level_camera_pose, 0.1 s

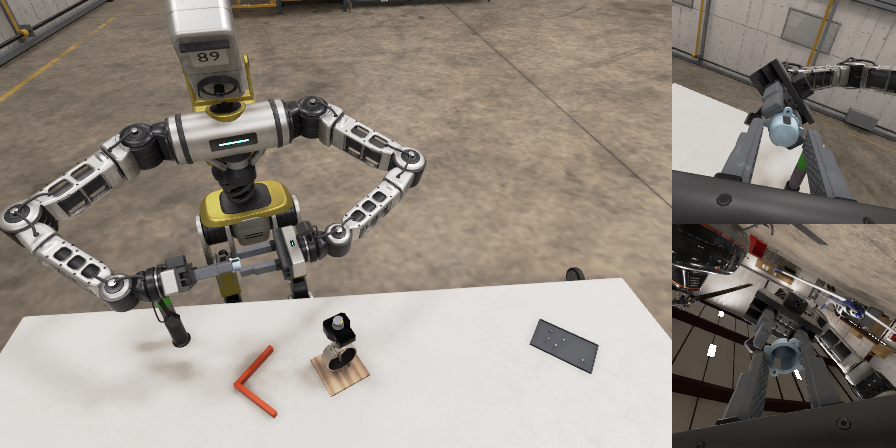R -245 606 570, 95 1 32, -25 65 72, 31. L -211 606 581, -95 -1 -31, -31 -8 95, 38. Base. Camera 944, -2 65 76, 100 3 0
R439652393595501532475565572031 L447652395405499469469492595038 B500500500

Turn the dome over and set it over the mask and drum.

R439652393595501532475565572001 L446652395405499469469492595038
